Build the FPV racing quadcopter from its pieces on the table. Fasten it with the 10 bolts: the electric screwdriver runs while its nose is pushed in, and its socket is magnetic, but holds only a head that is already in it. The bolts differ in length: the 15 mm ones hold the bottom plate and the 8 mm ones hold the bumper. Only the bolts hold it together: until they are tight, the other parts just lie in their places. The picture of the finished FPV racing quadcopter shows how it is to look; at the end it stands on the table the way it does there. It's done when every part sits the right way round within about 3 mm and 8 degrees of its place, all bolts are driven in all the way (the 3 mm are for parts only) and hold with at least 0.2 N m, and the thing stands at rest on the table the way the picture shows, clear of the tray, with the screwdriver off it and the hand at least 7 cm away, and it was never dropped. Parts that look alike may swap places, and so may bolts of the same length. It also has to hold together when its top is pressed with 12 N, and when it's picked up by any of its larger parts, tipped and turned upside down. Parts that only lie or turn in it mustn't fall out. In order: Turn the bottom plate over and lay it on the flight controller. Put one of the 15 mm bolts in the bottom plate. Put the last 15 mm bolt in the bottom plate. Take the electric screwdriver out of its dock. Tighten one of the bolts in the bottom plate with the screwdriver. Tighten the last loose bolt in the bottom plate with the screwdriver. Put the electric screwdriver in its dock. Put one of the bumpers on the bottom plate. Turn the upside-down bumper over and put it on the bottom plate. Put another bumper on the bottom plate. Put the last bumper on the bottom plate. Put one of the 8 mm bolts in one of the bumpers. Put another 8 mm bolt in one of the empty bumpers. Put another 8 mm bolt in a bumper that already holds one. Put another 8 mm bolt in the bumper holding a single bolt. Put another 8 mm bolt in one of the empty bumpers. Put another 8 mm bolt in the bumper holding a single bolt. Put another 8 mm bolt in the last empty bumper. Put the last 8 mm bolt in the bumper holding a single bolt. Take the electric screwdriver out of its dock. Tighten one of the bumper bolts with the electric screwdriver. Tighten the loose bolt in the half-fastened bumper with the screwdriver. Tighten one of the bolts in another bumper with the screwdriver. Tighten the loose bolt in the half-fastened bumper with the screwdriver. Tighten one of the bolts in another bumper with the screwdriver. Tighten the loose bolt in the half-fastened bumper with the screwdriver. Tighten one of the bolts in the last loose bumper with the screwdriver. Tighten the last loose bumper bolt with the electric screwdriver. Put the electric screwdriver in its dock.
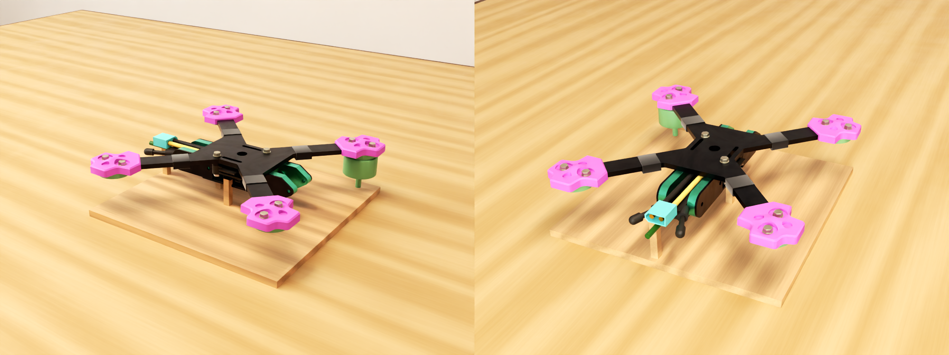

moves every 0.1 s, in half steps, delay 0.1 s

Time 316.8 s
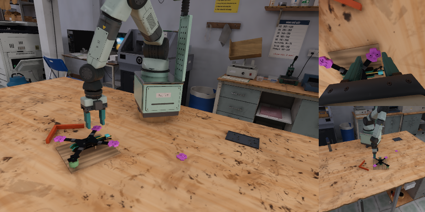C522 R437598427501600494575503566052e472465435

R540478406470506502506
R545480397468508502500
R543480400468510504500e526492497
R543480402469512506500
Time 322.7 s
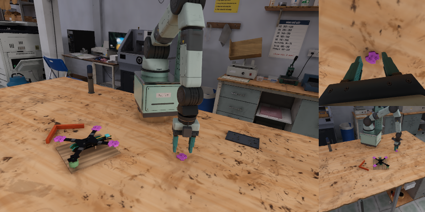C522 R529611406500600500600500503052e521475429

R500520498
R500512500
R498510500
hold
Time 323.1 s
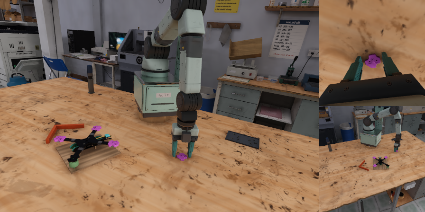C522 R529614406500600500600500503052e521477428

R500502500
hold
R500500500500500500460
R500500500500500500460
R500500500500500500460
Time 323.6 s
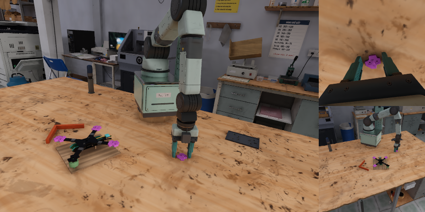C522 R529615406500600500600500503052e521478428

R500500500500500500460
R500500500500500500490
R500500500500500500490
R500500500500500500490
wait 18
Re489500496
hold
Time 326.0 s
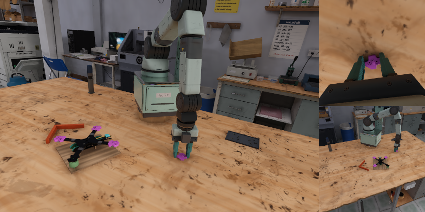C522 R529615406500600500600500503041e521478428

Re483500495
hold
R500496500
R500492500
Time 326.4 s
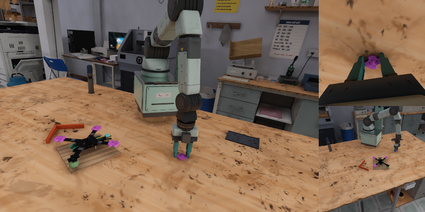C522 R529615406500600500600500503041e518478427

R498480500500502500500
R495466503500506500500e482470512
R487448507500510502500
R478434511503518504500
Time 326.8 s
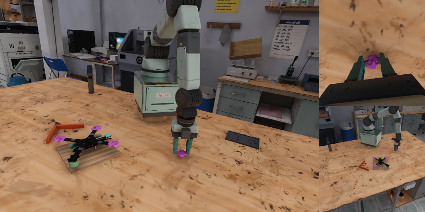C522 R527608406500600499600500499041e516472429

R468426515503526504500
R459426518503532505500
R451426522503536505500
R451436522504538507500
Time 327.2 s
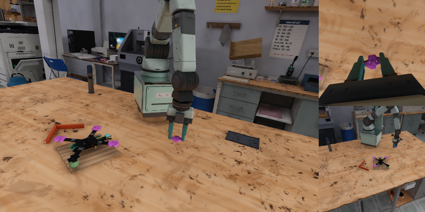C522 R521595409497600501598503482041e512462436

R451444520504538507500
R453450520504538507500
R453452518504538507500
R458458517503538505500e477472529
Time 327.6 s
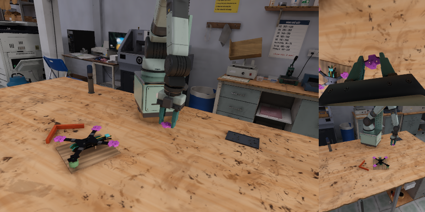C522 R511583413493600505589508455041e508452445

R460462512503538505500
R459464510504538507500e478480523
R461468508504536507500
R462470504504536507500
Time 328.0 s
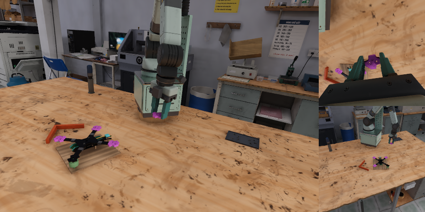C522 R501574416490599510571514431041e503445451

R463474499504538507500e484492509
R462480495504538507500
R462484491503538505500
R461486489503538505500
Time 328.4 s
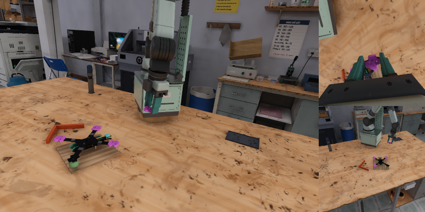C522 R494570415489598515550518415041e500444453

R460490486504538507500
R457494480504538507500
R458498476502536508500
R454500473502538508500
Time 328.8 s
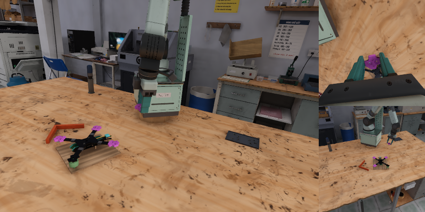C522 R485568411489597520524522405041e498446450

R453504471504538507500
R451508469503538505500
R448512466501538506500
R445514460502538508500
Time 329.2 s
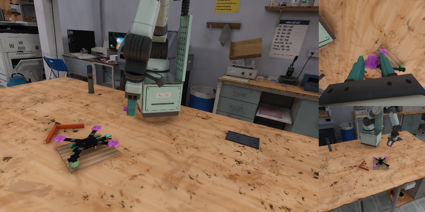C522 R475570405491596525496524403041e495452443

R442516457502538508500
R442520453504538507500
R437524451503538505500
R435528452501538506500
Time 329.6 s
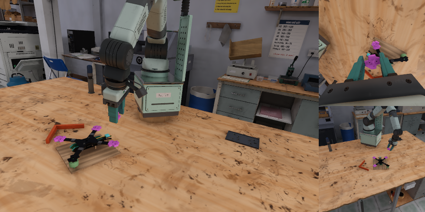C522 R463573395493595529469526408041e490462434

R429532451502538508500
R431536451502536508500
R429542451501536506500
R427548451501538506500
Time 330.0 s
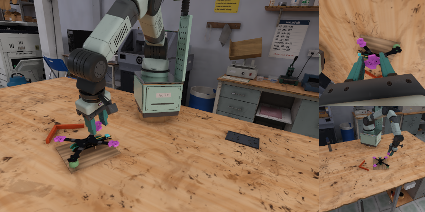C522 R448581385497595532445525421041e482478425

R434550456501534506500
R440550463501528506500
R452542473501520504500
R468532484500514502500
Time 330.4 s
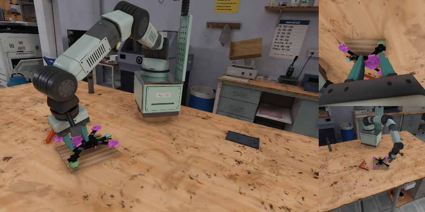C522 R436591377500594534428524434041e472497420

R484518491500508502500
R493508495
hold
hold
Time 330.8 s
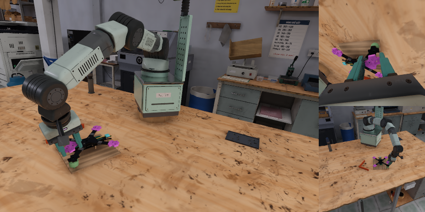C522 R433593376501594534426524437041e470501419

hold
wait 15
R500504500
R502510500
R504520499498500500500
